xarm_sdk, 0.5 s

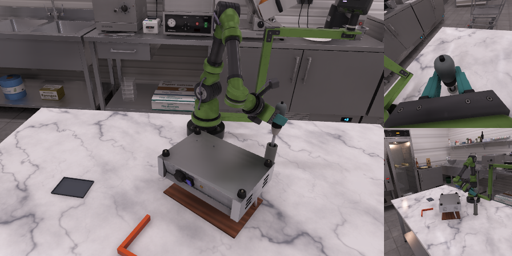R 224 238 224, -42 73 -54, 87 50 0, 36. Camera 1017 -8 666, -85 -4 -53, -6 100 2
arm.set_servo_cartesian([223.7, 238.1, 224.5, -179.6, -57.5, 119.5])
arm.set_gripper_position(326)

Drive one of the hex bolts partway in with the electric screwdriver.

arm.set_servo_cartesian([225.6, 240.4, 310.7, -181.2, -58.7, 120.5])
arm.set_gripper_position(1)
